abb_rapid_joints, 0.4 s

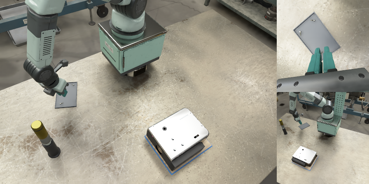R joints 69 50 -10 113 2 33 -24, 56 -403 77, -17 23 -96, 81 59 -1, 10. Camera 662 -489 829, -46 40 -80, 57 82 8
MoveAbsJ [69.4,50.0,-9.8,113.2,1.6,32.7,-24.3], vmax, fine, tool0;
g_MoveTo 9.9;

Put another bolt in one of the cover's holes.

MoveAbsJ [79.4,53.0,-11.3,110.6,3.7,33.5,-26.7], vmax, fine, tool0;
